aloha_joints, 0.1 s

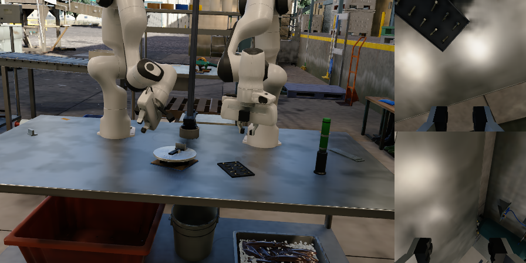R joints 37 -2 0 153 -90 38 37, 440 -150 922, 67 -28 -69, 70 -6 71, 56. L joints 74 7 -61 138 9 39 -17, 540 249 950, 0 0 -100, 40 92 0, 25. Camera 1883 149 1309, -96 -6 -27, -7 100 4
[1.291, 0.116, -1.057, 2.407, 0.158, 0.685, -0.299, 0.31, 0.639, -0.028, 0.006, 2.677, -1.568, 0.672, 0.643, 0.70]

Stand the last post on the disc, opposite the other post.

[1.291, 0.116, -1.057, 2.407, 0.158, 0.686, -0.298, 0.31, 0.534, -0.055, -0.096, 2.680, -1.608, 0.511, 0.730, 0.74]
